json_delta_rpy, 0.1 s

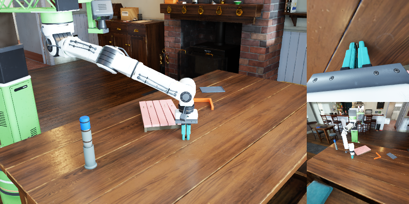R 962 6 12, -1 0 -100, -93 -37 1, 9. Base. Camera 1329 -1084 625, -40 84 -36, 91 42 -3

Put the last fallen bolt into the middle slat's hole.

{"arm": {"grip": 0.00}}
